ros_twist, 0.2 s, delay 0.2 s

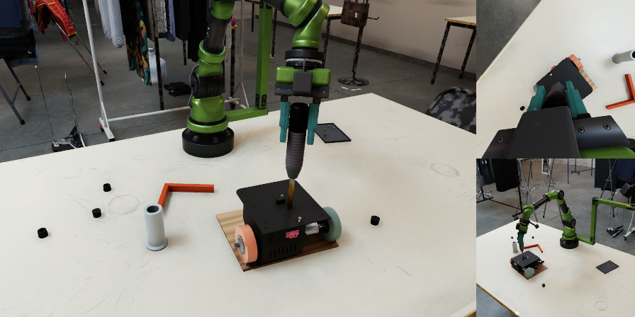R 511 -41 264, 28 -21 -94, -60 -80 0, 38. Camera 999 -427 557, -77 42 -49, 47 88 2

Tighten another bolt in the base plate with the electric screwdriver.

twist: {linear: {x: 0.029, y: -0.008, z: 0.076}, angular: {x: 0.00, y: 0.00, z: 0.00}}
gripper: {position: 0.028}
